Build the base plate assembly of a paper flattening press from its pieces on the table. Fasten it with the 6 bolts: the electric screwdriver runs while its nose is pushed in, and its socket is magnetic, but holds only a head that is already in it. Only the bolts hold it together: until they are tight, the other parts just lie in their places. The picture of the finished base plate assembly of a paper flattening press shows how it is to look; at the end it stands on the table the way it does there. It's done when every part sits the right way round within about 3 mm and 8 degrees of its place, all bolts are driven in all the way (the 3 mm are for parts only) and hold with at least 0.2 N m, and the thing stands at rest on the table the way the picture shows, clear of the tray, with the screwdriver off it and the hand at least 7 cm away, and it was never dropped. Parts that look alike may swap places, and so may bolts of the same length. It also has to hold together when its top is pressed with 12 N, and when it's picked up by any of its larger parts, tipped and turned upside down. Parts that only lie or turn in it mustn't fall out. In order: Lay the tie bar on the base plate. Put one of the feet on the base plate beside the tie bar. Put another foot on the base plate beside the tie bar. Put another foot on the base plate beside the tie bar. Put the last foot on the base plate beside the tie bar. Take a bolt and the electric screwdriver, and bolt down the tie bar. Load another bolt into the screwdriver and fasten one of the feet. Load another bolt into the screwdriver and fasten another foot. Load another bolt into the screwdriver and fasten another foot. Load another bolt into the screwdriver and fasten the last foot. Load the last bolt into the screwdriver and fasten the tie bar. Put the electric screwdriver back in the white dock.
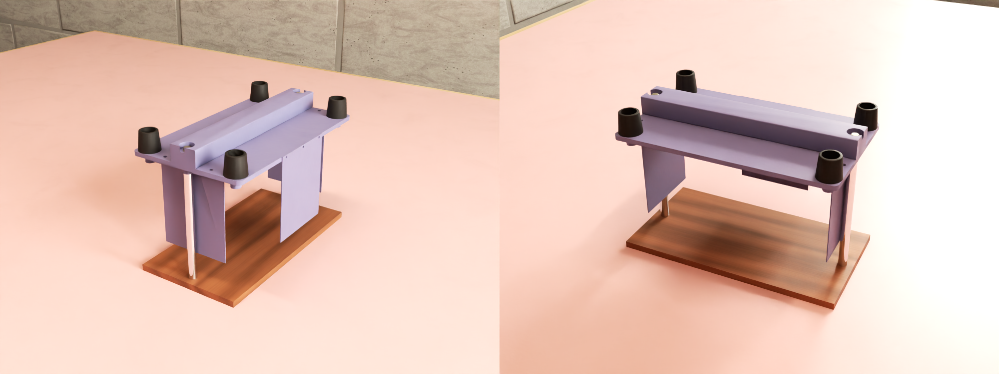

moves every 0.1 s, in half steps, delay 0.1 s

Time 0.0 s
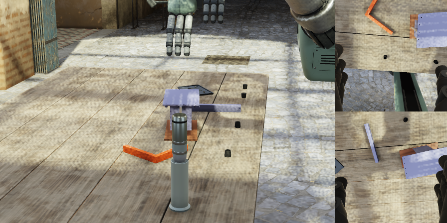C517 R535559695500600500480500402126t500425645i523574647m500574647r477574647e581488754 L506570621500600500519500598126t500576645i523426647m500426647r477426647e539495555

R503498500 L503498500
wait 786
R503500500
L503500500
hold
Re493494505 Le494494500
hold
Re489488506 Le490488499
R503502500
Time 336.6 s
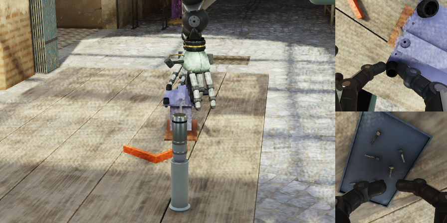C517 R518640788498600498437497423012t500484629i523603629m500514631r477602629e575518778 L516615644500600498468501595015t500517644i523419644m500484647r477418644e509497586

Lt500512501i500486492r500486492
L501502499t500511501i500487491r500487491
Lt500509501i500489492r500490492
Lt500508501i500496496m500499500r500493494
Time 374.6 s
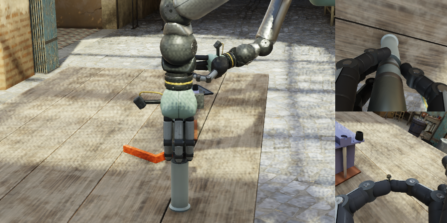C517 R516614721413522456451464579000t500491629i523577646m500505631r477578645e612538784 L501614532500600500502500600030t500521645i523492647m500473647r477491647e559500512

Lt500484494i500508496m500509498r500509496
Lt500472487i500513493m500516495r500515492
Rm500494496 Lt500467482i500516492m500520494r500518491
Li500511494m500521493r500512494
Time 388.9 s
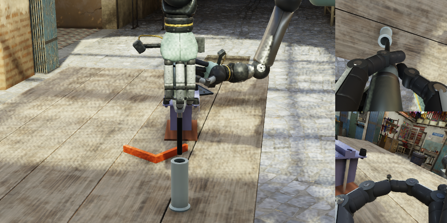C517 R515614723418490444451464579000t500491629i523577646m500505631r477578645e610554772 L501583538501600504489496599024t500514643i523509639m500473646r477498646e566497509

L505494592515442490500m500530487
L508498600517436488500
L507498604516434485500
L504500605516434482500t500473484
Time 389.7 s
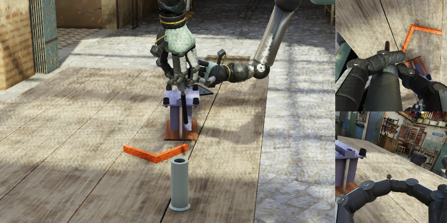C517 R515614723418490444451464579000t500491629i523577646m500505631r477578645e609554771 L502584582509595529411495546024t500514643i523509639m500472646r477498646e550494516

L507502602513438471500
L508498600512438470500e461506527
Re497502506 L507498599512438467500
L505500600510440466500r500499500e460512531
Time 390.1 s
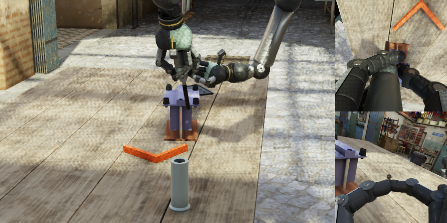C517 R515614723418490444451464579000t500491629i523577646m500505631r477578645e609553770 L503584605514589543401514502024t500514643i523509639m500472646r477498646e543497522

Re499506513 L505504603508442461500i500502499
L501500608508442461500e455514540
L507506604508444459500
L504498605510446457500i500501499
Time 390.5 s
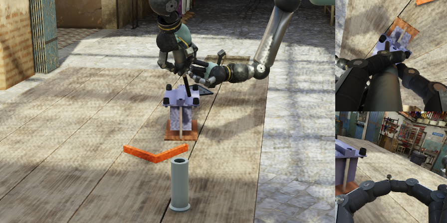C517 R515615723418490444451464579000t500491629i523577646m500505631r477578645e609554772 L504585628518582555417543463024t500514643i523509639m500472646r477498646e533501530

L505500603507446454500
L502502600505448453500r500500501
L501504599507450452500e467540551
L499506600505452450500
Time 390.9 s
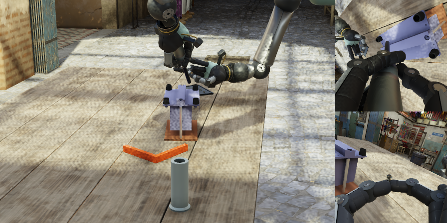C517 R515615723418490444451464579000t500491629i523577646m500505631r477578645e609554772 L504586651523572566457568441024t500514643i523509638m500472646r477498646e526509540

L501504599505454450500
L504504602505454447500
L502502603505456445500
L504500599504460446500e483550566
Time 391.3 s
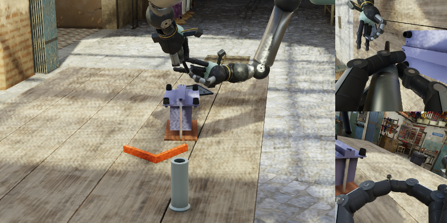C517 R515615723418490444451464579000t500491629i523577646m500505631r477578645e609554772 L505587674526560576507577437024t500514643i523509638m500473646r477498646e521521553

L503500590502466450500
L503498568503474462500
L503498541502482474500r500500499
L501498517501490487500
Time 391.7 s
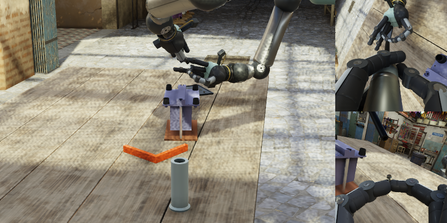C517 R515615723418490444451464579000t500491629i523577646m500505631r477578645e609554772 L505587689527551582542570442024t500514643i523509638m500473645r477498646e519529563

hold
hold
Lr500500501
L501498499
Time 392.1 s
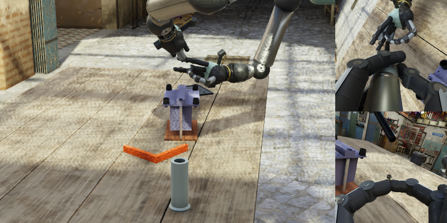C517 R515615723418490444451464579000t500491629i523577646m500505631r477578645e609554772 L505587690526550582544570443024t500514643i523509638m500473645r477498646e519530563

hold
hold
hold
Lr500500499
hold
hold
hold
Lr500500501
hold
hold
Li500500501
Lr500501499
hold
Li500501499
Lr500499500
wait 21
Rt500505496
hold
hold
hold
hold
hold
Li500501499
hold
Lr500500501
hold
hold
hold
hold
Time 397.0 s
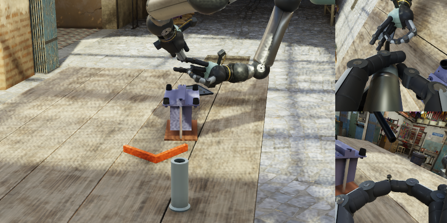C517 R515615723418490444451464579000t500491628i523577646m500505631r477578645e609554772 L505587690526550582544570443024t500514643i523509638m500473645r477498646e519530564

hold
hold
Lr500500499
hold
hold
hold
hold
hold
Lr500500501
hold
hold
Li500500501
hold
hold
Li500501499
hold
hold
hold
hold
hold
hold
hold
hold
Lr500501500
hold
hold
hold
Lr500501499
hold
hold
hold
hold
hold
Lt500474485
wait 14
L504496498
R501496499503502497500 L507494501496500502500
R501496499505504491500 L510490507487498505500
R501494499511508483500 L518482516479496508500
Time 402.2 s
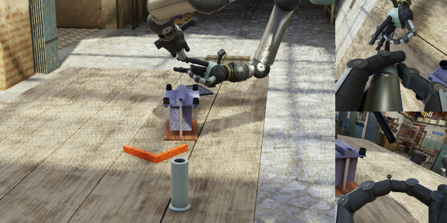C517 R515614723417493445451464579000t500491628i523577646m500505631r477578645e610552774 L506586691525554580543568441024t500514643i523509639m500473645r477499646e519528565

R504496498516512477500 L522476523469494510500
R504496498517512472500 L525470532459492514500
R506496497517512472500 L528470534454490517500e462432591
R504496498513508480500 L530470536454490517500
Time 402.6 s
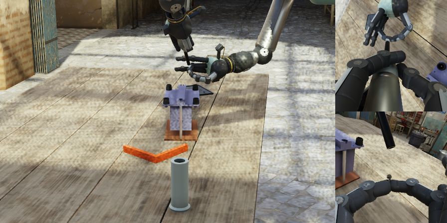C517 R516614723413516454451464580000t500491628i523577646m500505630r477578645e612540782 L510582697514576563541553426024t500514643i523509639m500473645r477499646e512518578

R503498497508504488500 L527474533458490516500
L522484526467492513500
R500496497501500499500 L518494516478494509500
L510500507487496505500
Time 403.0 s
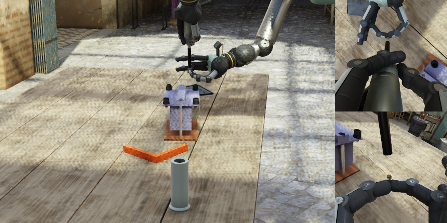C517 R516615723413522456451464579000t500491628i523577646m500505630r477578645e612537783 L515579703503590543542538417024t500514643i523509639m500473645r477499646e509507598

L504502501
L503502500
hold
hold
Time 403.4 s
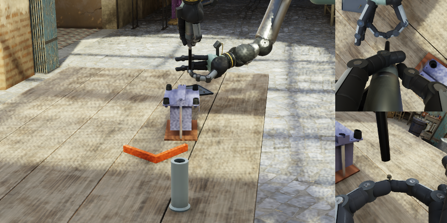C517 R516614723413522456450464579000t500491628i523577646m500505630r477578645e612537783 L515580704503591541542536417024t500514643i523509639m500473645r477499646e510507601

hold
hold
hold
hold
hold
hold
hold
Lm500531487
hold
hold
hold
hold
hold
hold
hold
hold
hold
hold
hold
hold
hold
hold
hold
hold
hold
hold
hold
hold
hold
hold
hold
hold
hold
hold
hold
hold
Rt500504497
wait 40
R500496494500504503500
R498492490500506503500
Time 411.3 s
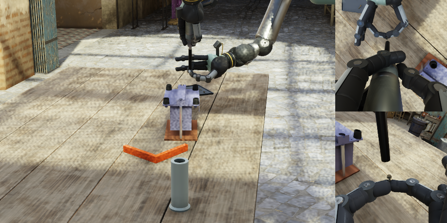C517 R516614723413522456451464579000t500491628i523577646m500505630r477578645e612537783 L515580704503591541542536417024t500514643i523509639m500473645r477499646e510507601

R498490487500506503500
R497488489
R498488490500502500500
R500488492500502500500
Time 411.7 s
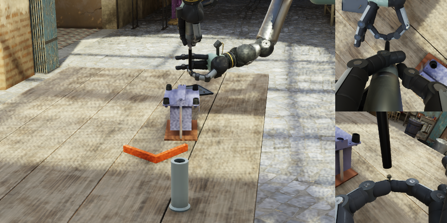C517 R515613721411520459454463581000t500491628i523577646m500505630r477578645e612538783 L515580704503591541542536417024t500514643i523509639m500473645r477499646e510507601

R503490491
hold
R503496497
hold
